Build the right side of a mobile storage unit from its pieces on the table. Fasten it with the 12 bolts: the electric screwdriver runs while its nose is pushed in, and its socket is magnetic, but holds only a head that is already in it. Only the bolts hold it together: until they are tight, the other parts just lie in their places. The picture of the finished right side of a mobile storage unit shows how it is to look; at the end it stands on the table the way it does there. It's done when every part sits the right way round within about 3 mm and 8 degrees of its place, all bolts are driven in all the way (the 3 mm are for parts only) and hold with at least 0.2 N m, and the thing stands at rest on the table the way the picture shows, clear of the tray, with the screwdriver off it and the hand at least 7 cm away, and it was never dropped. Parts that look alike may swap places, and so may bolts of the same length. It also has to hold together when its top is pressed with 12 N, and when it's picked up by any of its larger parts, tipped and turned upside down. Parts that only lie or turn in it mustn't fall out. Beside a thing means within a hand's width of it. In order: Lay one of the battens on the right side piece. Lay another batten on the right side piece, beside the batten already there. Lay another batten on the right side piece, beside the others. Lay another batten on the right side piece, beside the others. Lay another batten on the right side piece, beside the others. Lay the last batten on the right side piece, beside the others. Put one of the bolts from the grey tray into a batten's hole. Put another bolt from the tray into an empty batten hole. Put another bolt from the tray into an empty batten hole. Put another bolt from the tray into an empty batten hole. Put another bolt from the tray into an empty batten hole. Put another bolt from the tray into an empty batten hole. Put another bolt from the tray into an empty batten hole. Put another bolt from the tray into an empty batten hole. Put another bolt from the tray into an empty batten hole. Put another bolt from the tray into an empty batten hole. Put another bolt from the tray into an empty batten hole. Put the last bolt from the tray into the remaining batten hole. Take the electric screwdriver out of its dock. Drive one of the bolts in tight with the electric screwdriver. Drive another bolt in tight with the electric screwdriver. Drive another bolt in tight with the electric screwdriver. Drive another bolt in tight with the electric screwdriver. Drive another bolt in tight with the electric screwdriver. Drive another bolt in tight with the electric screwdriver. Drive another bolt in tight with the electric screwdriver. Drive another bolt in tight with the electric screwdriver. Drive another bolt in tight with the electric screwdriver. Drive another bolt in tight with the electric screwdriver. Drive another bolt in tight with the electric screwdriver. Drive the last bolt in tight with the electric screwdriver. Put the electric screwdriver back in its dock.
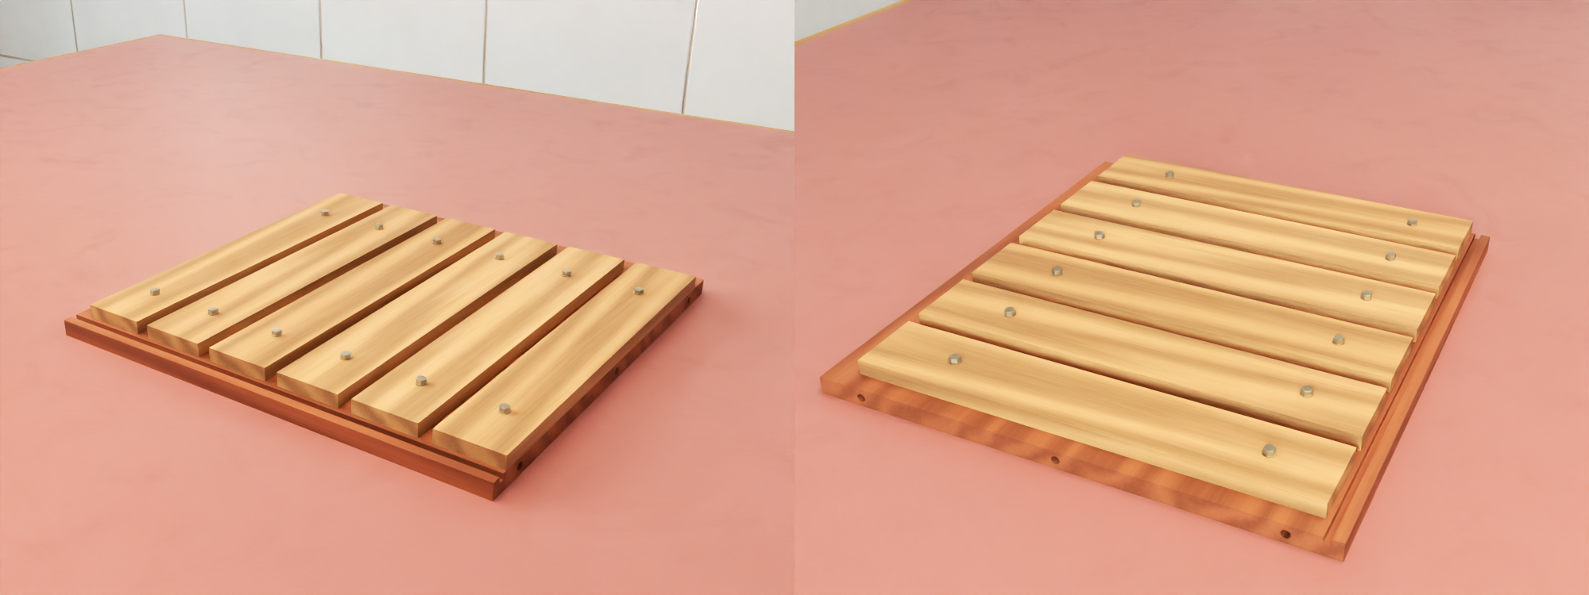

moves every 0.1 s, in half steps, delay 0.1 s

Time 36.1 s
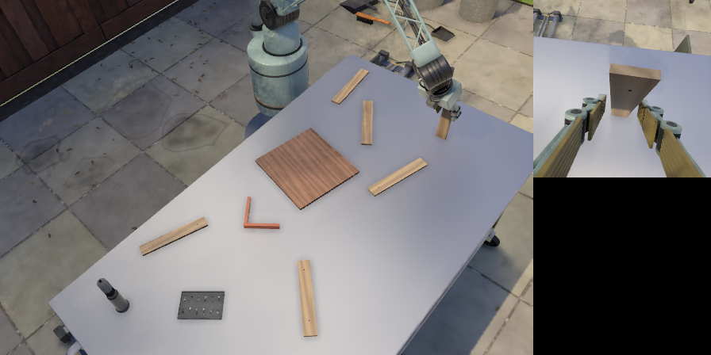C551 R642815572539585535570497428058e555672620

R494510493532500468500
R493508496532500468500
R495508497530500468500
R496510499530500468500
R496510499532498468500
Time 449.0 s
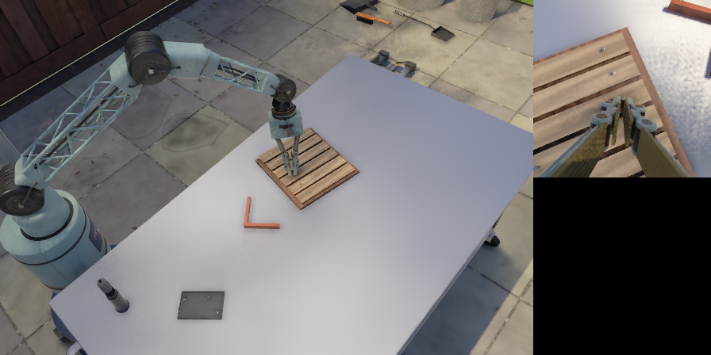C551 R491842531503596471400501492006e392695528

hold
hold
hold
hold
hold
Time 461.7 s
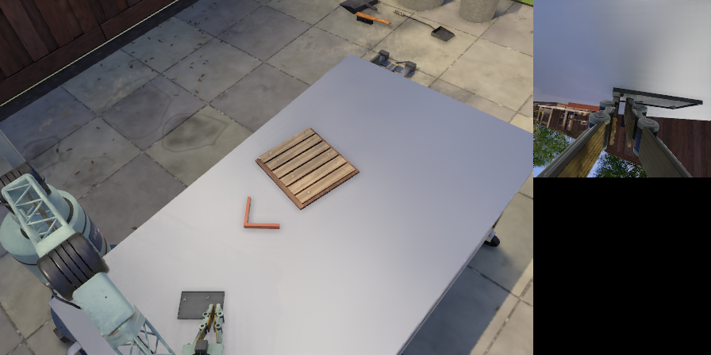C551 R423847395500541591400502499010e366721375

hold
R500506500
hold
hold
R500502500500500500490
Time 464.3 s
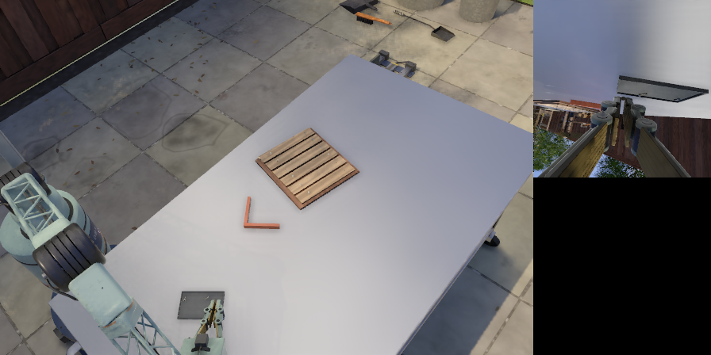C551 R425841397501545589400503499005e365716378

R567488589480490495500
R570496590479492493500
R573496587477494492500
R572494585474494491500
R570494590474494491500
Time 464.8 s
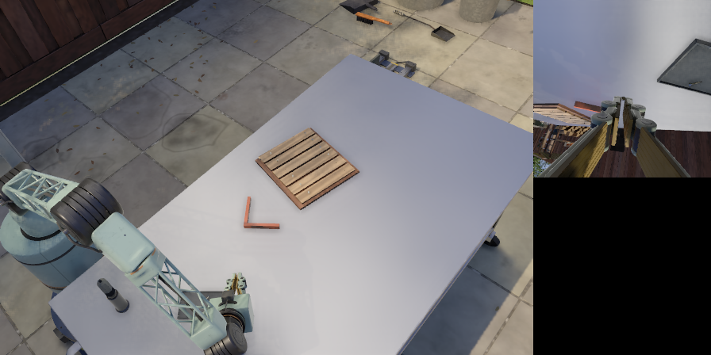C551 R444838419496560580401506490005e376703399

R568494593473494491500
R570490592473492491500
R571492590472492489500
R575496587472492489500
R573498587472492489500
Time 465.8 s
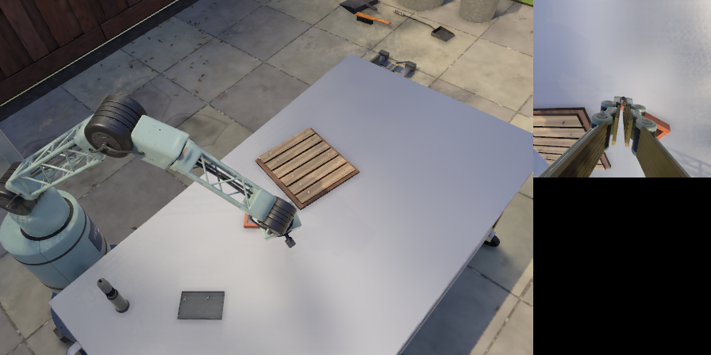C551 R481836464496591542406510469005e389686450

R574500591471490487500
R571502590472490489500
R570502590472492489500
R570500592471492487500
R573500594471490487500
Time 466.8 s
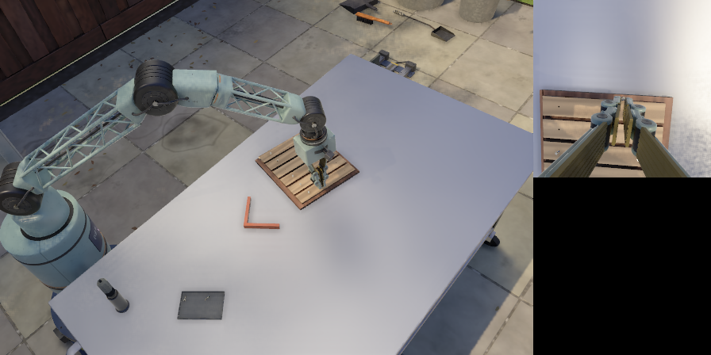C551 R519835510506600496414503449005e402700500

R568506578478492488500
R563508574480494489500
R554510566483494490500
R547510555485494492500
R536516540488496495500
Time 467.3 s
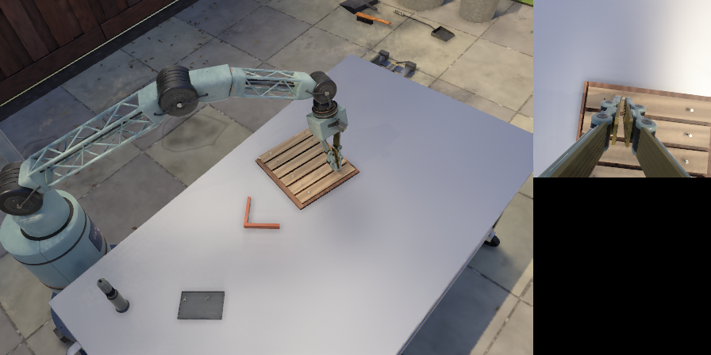C551 R535835529513597479418499443005e409720519

R526522526493498496500
R516524512
hold
R501502498499500498500
hold
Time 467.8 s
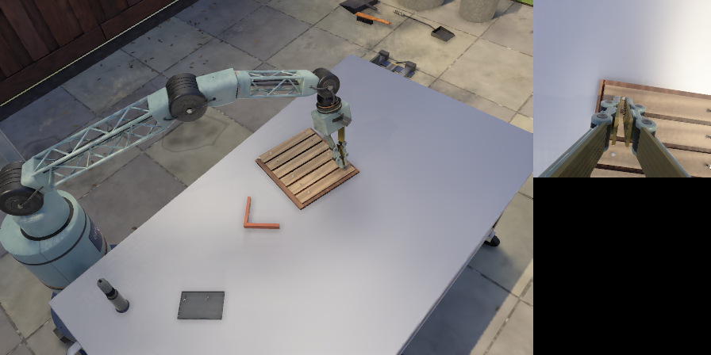C551 R540839535515596475419498442005e412733526

hold
hold
hold
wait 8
R502506501497500505500
R504510501494500508500
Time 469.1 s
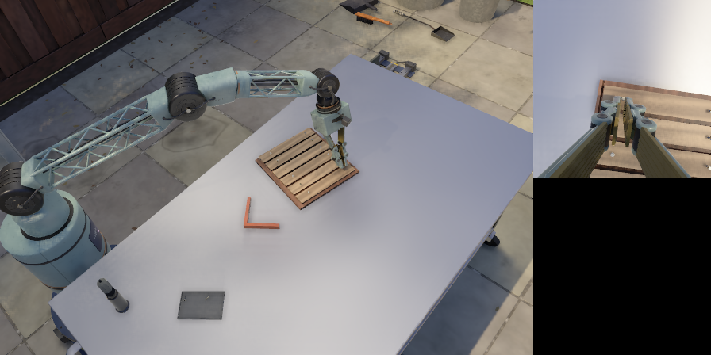C551 R540839534515596475418498442005e412732526

R504516501493500510500
R500512500
R502512499497500503500
hold
R502508499
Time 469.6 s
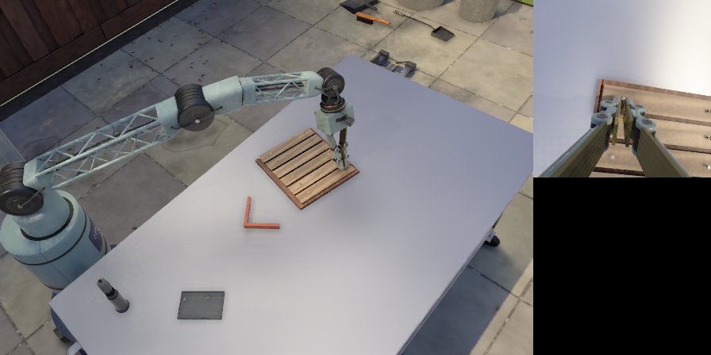C551 R540841534510595472419492442005e415747528

R500504500
hold
R502504499
R502502499
hold
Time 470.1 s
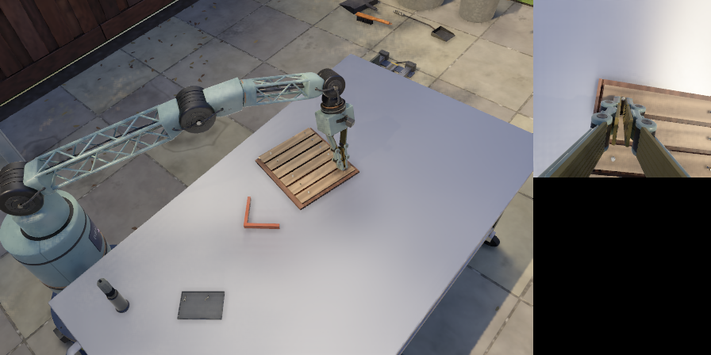C551 R541842534510595471419491442005e416749528

hold
R500500500
hold
hold
hold
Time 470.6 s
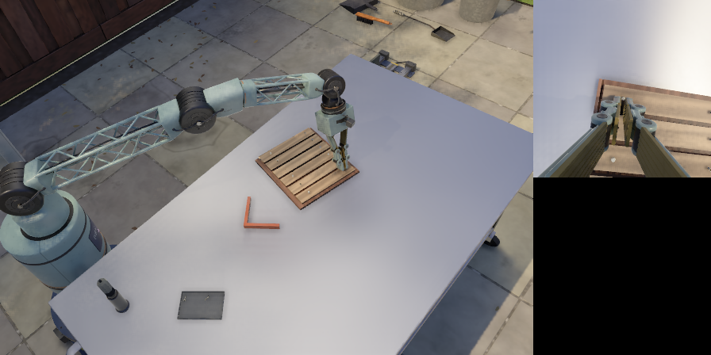C551 R541842534510595471419491442005e416749528

hold
hold
hold
R500500500500500500514
R500500500500500500506
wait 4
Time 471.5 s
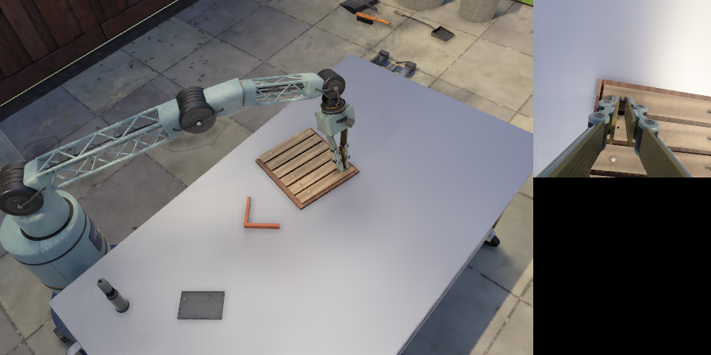C551 R541842534510595472419491442012e416749528

hold
R491488492
R481474478502502501500
R464470462509504502500
R453482453513504502500
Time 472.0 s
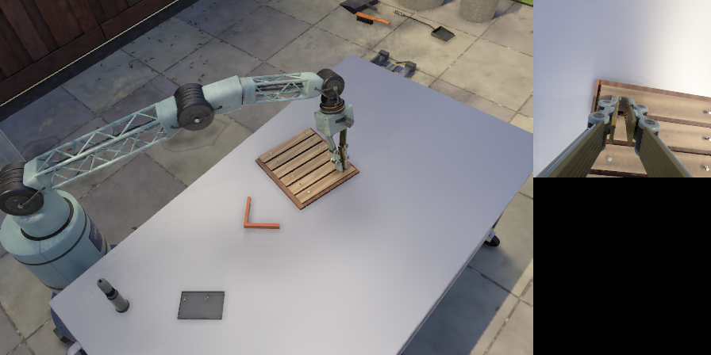C551 R539840533509595471419491443012e414743527

R440490444515506502510
R431492434518508505500
R424492424521508507500
R419492419523508508500
R417494420525510507500
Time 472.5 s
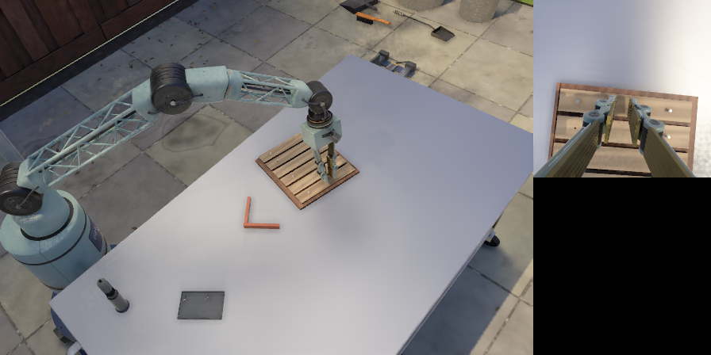C551 R523838517507598483416497446021e406711513

R419496419526510509500
R421496419526510509500
R421496419526512509500
R417496420526512511500
R416496418526510511500
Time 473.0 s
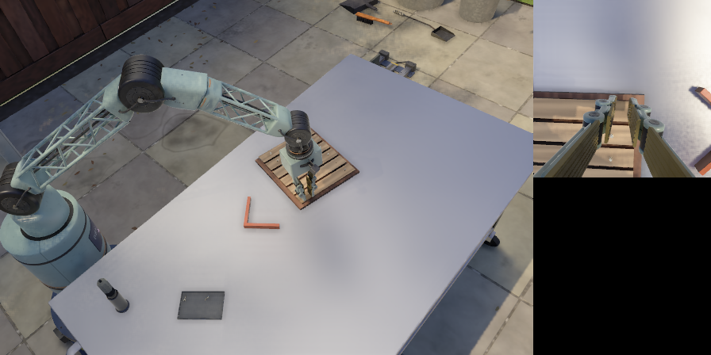C551 R502838497503600503411505454022e395689491

R418494417528510511500
R419498415528510511500
R422500416528510511500
R422500418528512511500
R425496420528512511500
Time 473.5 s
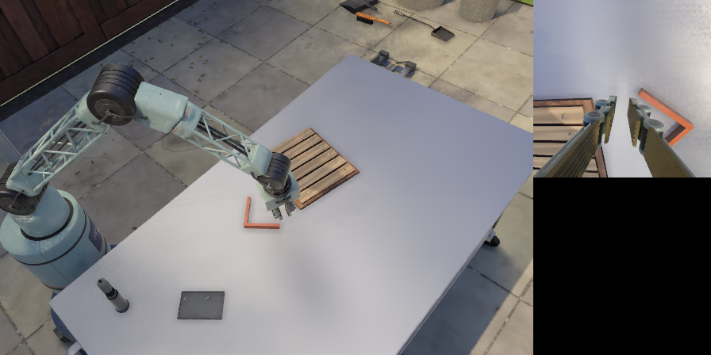C551 R480838477499597525407509464022e387679468

R427498419527510509500
R427502421529510508500
R421502421529510508500
R419504419527510509500
R416504418527508509500
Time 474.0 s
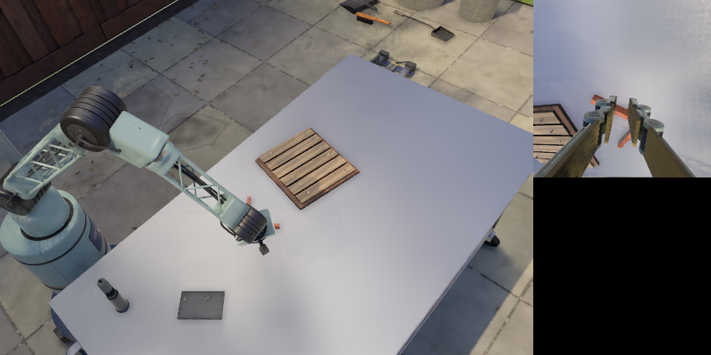C551 R459838457499588548403511477022e379676444

R418504415527508509500
R418506415527508509500
R420506417527510509500
R424506416527508509500
R423506414525508507500
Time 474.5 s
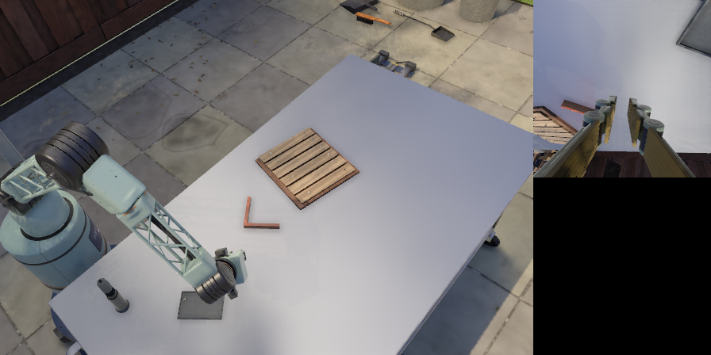C551 R437839437501575567401511489022e371680419

R423508414525508507500
R422506416525508507500
R422510416523506508500
R421508421523506506500
R420506423523506506500
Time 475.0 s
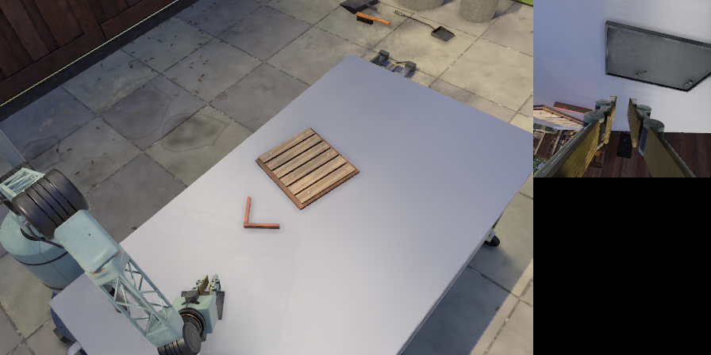C551 R417840416504559581400507500022e361690394

R420502425521506507500
R428504431518504505500
R440508442516504504500
R454518455511502503500
R465520466509500504500
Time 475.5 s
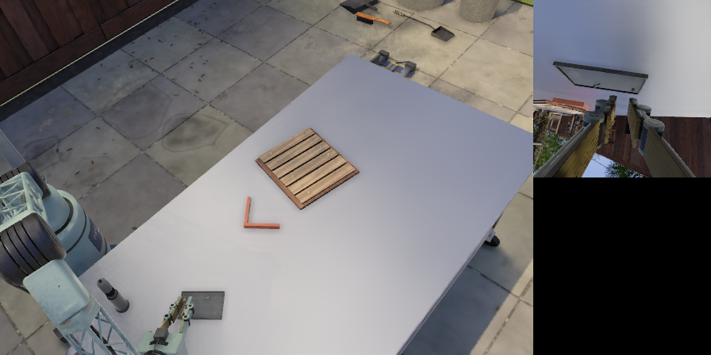C551 R397841398508545589400503508022e349701374

R482514482
hold
hold
R502502499
hold
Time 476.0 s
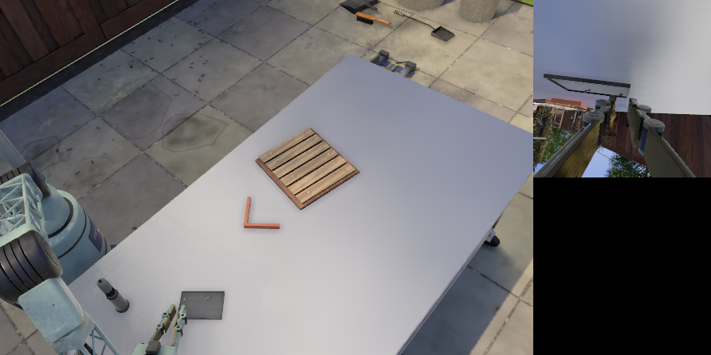C551 R393844394508541591400501508022e346706368

hold
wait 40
R501500502500500500488
R502500514500498500500
R503502526500496500500
R506504534500494500500
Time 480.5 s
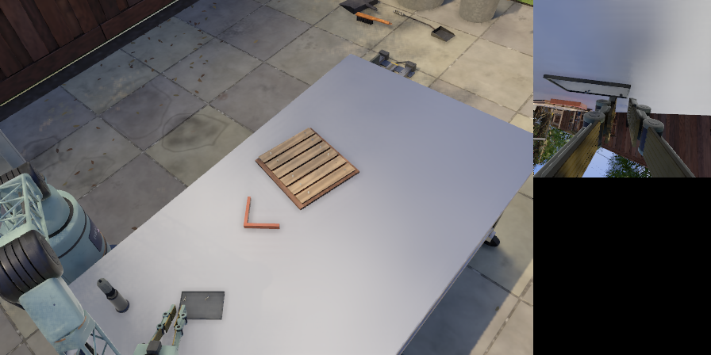C551 R393844395508541591400501508014e347706369

R506504536500492500500
R507504538500492500500
R506504534500492500500
R505506526
R504508515
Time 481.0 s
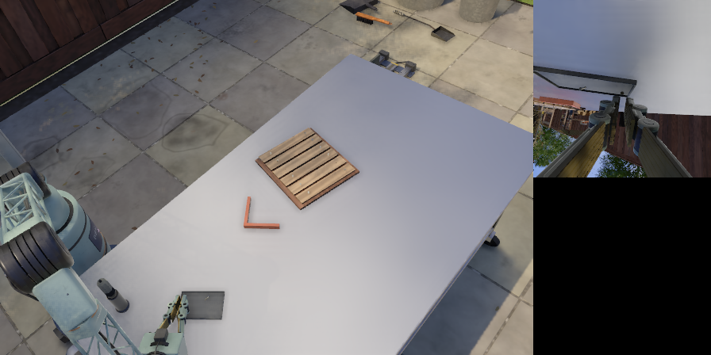C551 R394845404502541591400501501010e352705373

R502506506
R502504501500500500500
R504502499
R504502501
R504502501
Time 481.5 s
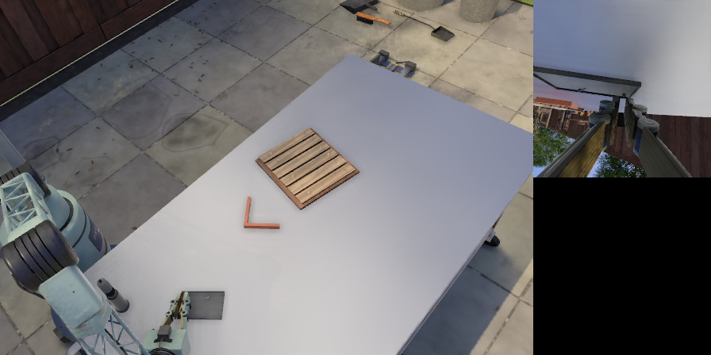C551 R395847406501541591400501500010e354706374

hold
R502500499
hold
hold
hold
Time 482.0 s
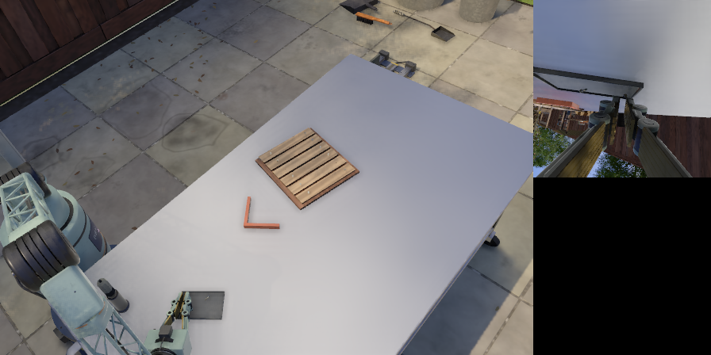C551 R396847406501541591400501500010e355706374

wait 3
R500502500
hold
R499502502
R499502502
hold
R499504498
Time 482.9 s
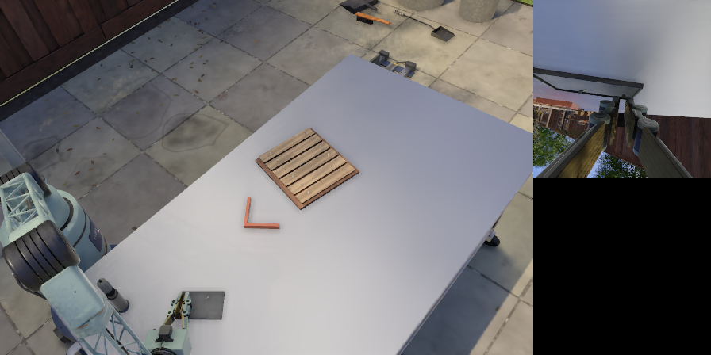C551 R396847407501541591400501501010e355707374

hold
R500504500
hold
R500504500500498500490
hold
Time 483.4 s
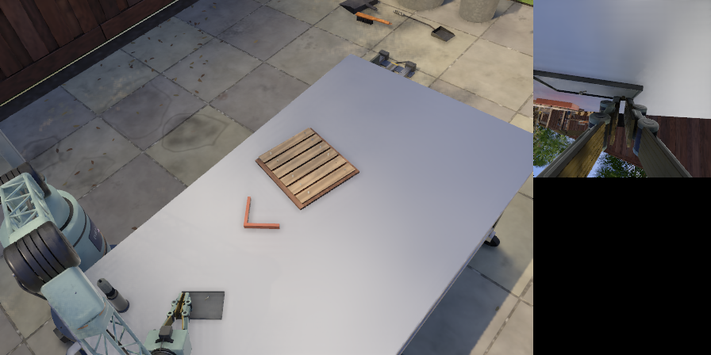C551 R396848406501541591400501501010e355707374

R500504500
hold
hold
hold
hold
hold
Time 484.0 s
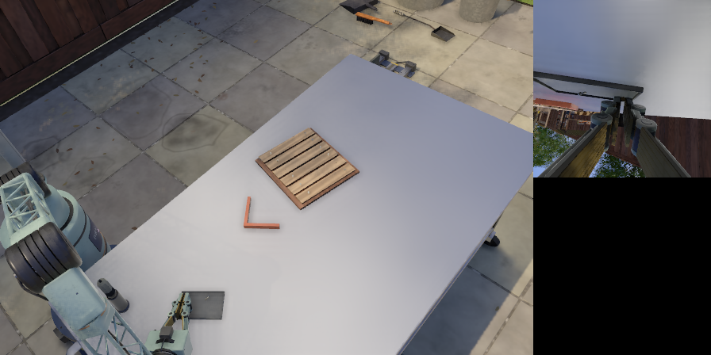C551 R396848406500541591400502500005e355708374

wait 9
R501492502498502501500
R504470507
R513454523492500500500
R531454551485500500500
R547466576482500501500
R555480584478500502500
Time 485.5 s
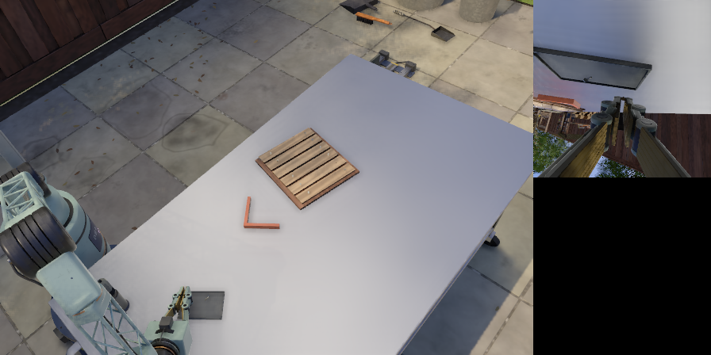C551 R399841411502546589400502501005e355698381

R556488586476500503500
R556490588473502501500
R554490588473502499500
R553492591471504500500
R556492592471504500500
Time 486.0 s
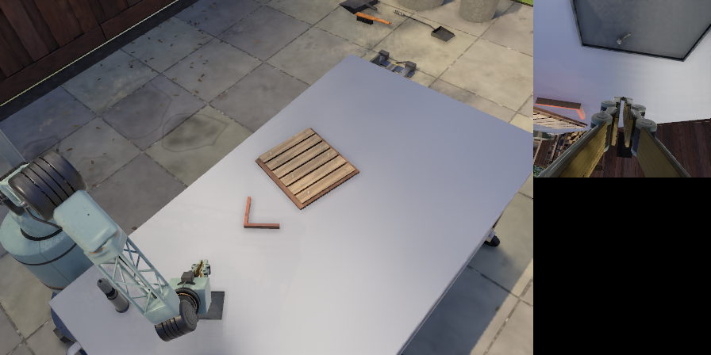C551 R413838433500563577400499500005e362680406

R556492594471502500500
R556494594469502501500
R559498596469502501500
R558498594468504499500
R556498594468504499500
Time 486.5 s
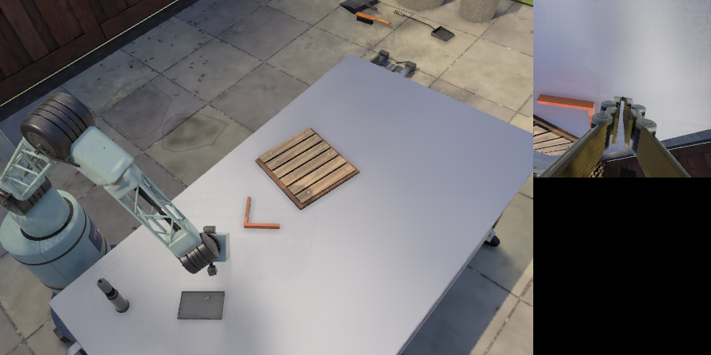C551 R428836456499581558400497502005e366667436

R554496593468502499500
R556498594469502501500
R559500596469502501500
R559500597468502499500
R559496597468502499500
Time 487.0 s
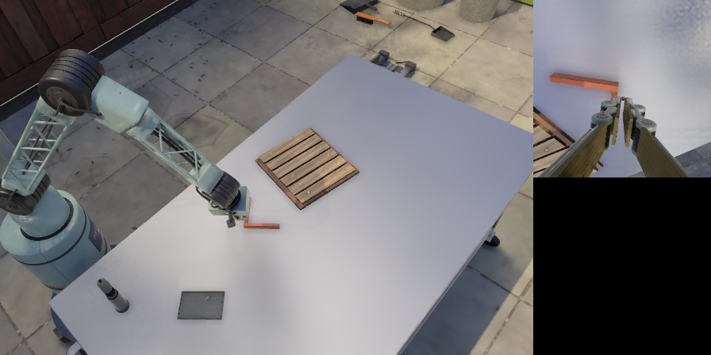C551 R443836480498594534400496504005e369661466

R561496597470502498500
R562498594471502500500
R561500591471500500500
R561502591471500500500
R561502591470502498500
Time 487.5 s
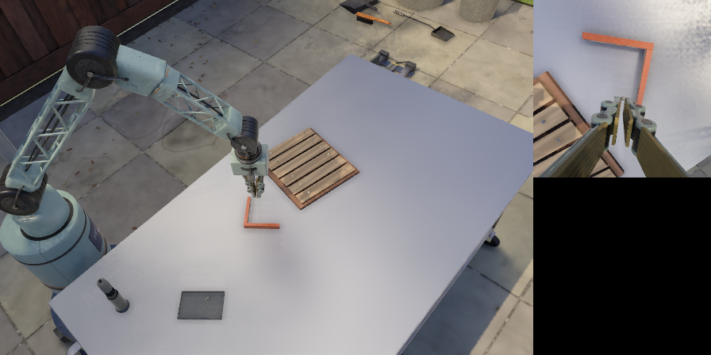C551 R458835503497600508400496506005e375665493

R560506593473502499500
R558508594473500499500
R556510588475500499500
R552510581479500498500
R545510570482500497500
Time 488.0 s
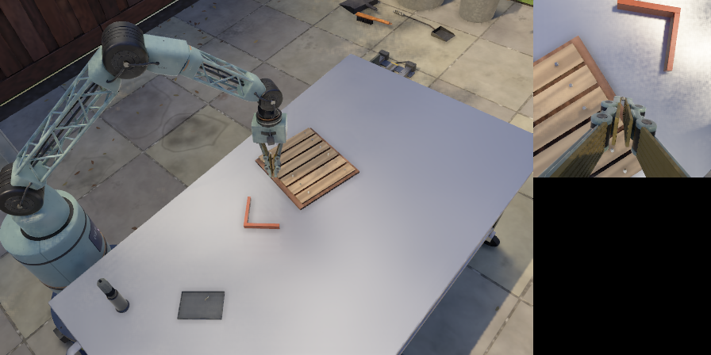C551 R474835527495598484400496509005e384680518

R538510560485500498500
R532512547489500499500
R525518530494498500500
R515518515496498499500
hold
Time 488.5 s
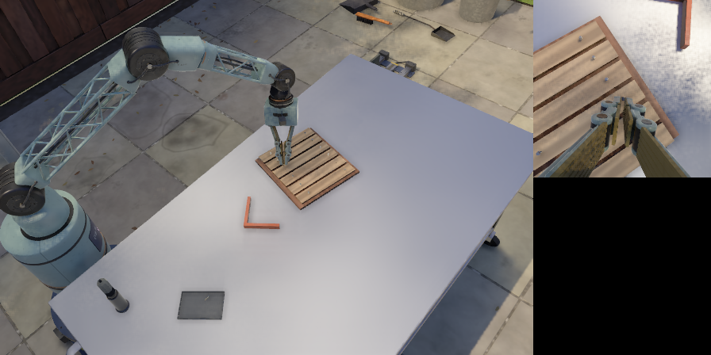C551 R484837541495596471400497509005e391695533

hold
R499500498502500499500
hold
hold
hold
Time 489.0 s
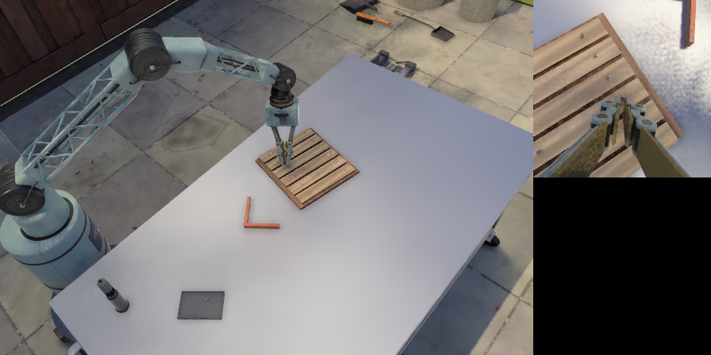C551 R484838542495596471400498509005e391696534

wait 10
R502502499
R501506498501500502500
R501510498
R502510499
R500508500
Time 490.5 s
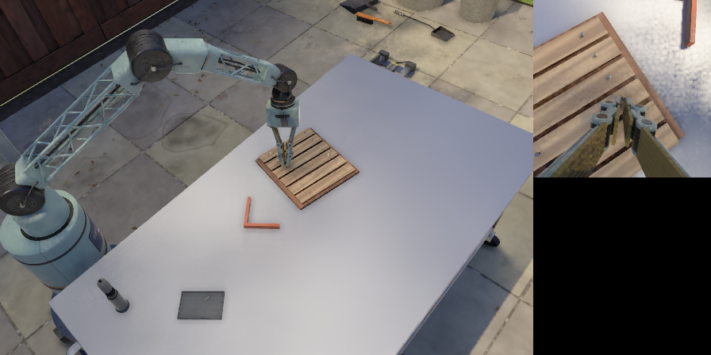C551 R485839541494596471400497509005e392697533

R500508500
R498506501
R500506500
hold
R499508498
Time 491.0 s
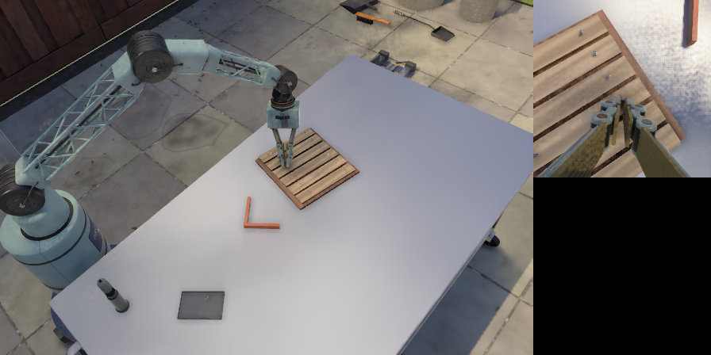C551 R484841541495596471400497509005e393698534

hold
R500500500
hold
hold
hold
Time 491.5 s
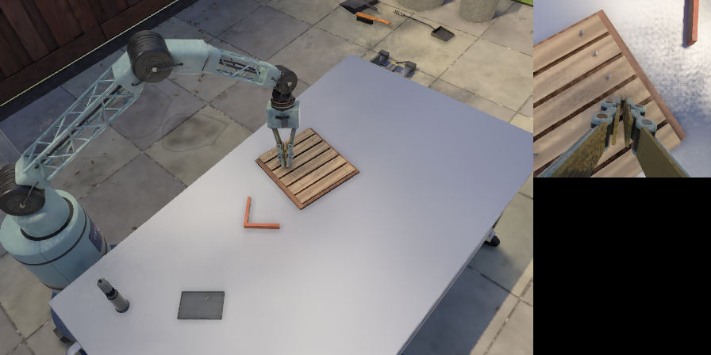C551 R484841541494596471400497509005e393698534

hold
hold
hold
hold
hold
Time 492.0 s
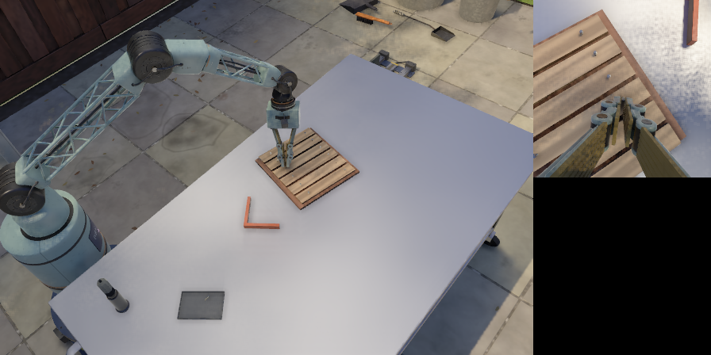C551 R485841541494596471400497509005e393698534

hold
hold
hold
hold
R500498500
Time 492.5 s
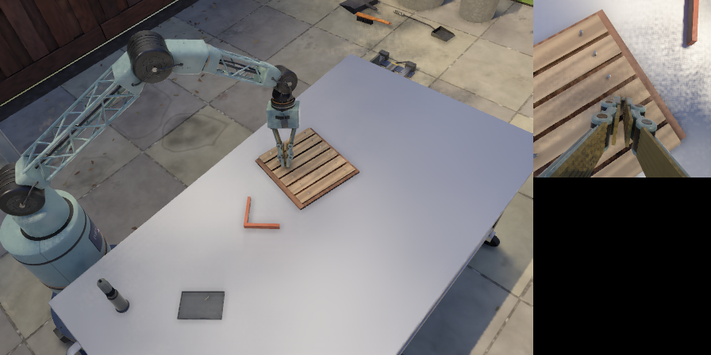C551 R485841541494596471400497509005e393698534

hold
R498496501
R496498501
R496500501
hold
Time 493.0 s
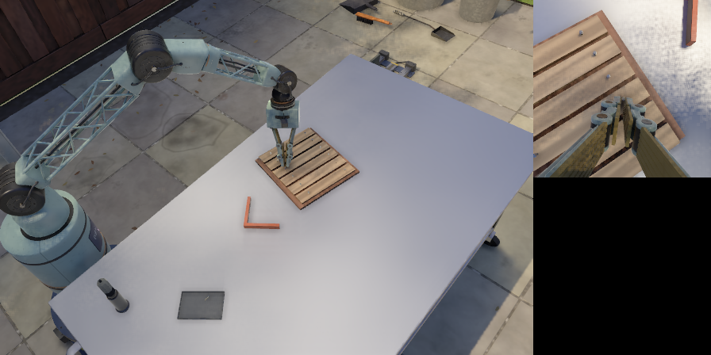C551 R484840541494596471400497509005e392697534

R498504501
R500504500
R500504500
R499504498
R498506501
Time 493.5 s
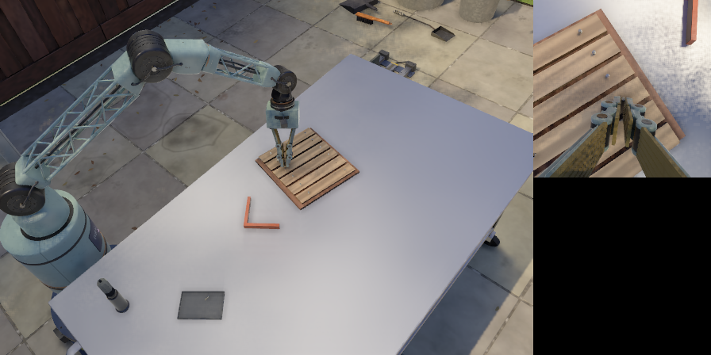C551 R484841541494596471400497509005e392698534

R498506501
hold
R500502500
hold
hold
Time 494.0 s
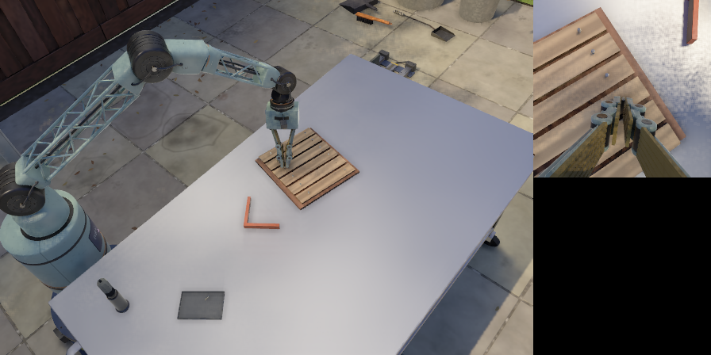C551 R484842541495596471400497509005e392698534

hold
hold
hold
hold
hold
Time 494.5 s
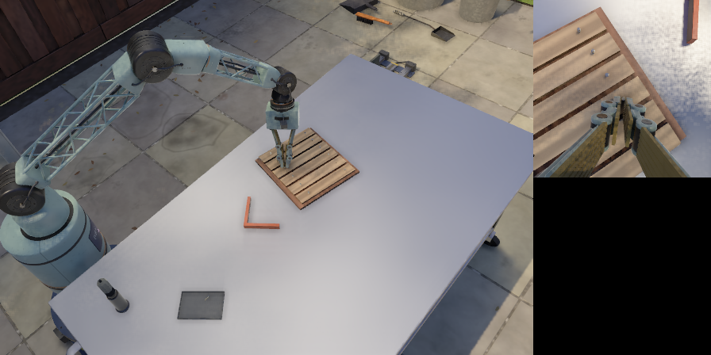C551 R484842541494596471400497509005e393698534

hold
hold
hold
hold
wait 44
R500500500500500500514
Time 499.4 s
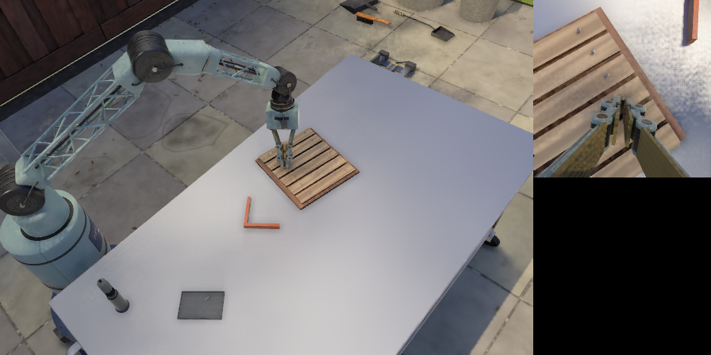C551 R484842541494596471400497509005e393698534

R500500500500500500506
hold
R500500500
R499496496501500502500
R491484484501496504500
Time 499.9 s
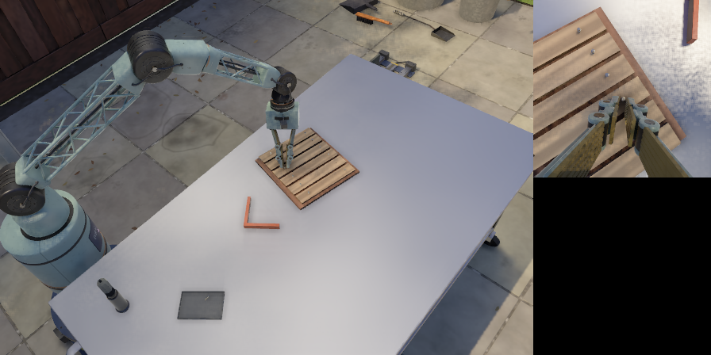C551 R484842541494596471400497509012e393698534

R482476466504490507500
R469476444508482514500
R465484427512476521510
R463494421513472525500
R465496423514472527500
